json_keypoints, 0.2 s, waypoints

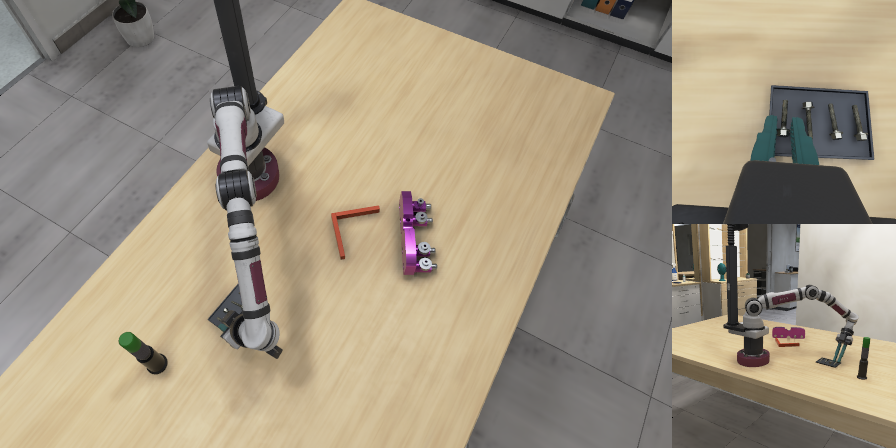R 213 -385 25, -58 7 -81, 11 99 1, 13. Camera 629 -577 1158, -25 43 -87, 86 51 0
{"arm": {"points": [282.9, -392.9, 122.3, 211.4, -401.2, 24.9, 214.9, -368.0, 25.2]}}

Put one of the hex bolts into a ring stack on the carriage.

{"arm": {"points": [289.1, -384.9, 133.4, 217.7, -388.2, 36.5, 218.5, -368.3, 37.3]}}
